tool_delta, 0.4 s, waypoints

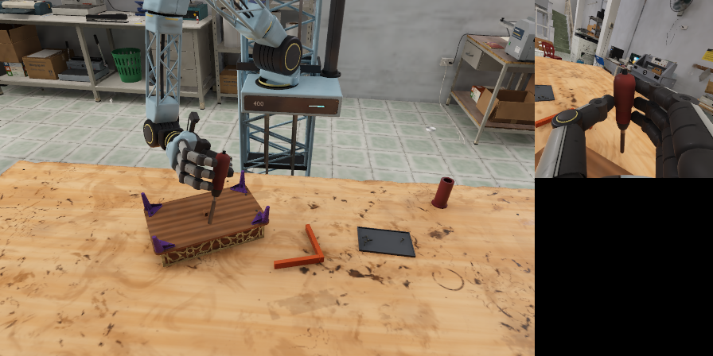R -112 461 710, 66 -1 -75, -72 -29 -63, 29, tips 0 -27 175, 30 25 177, 0 26 177, -30 23 178. Camera 702, 1 56 83, 100 -2 0

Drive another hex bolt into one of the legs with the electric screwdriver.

R525421623546511509484t500519493i500489497m500488496r500490497
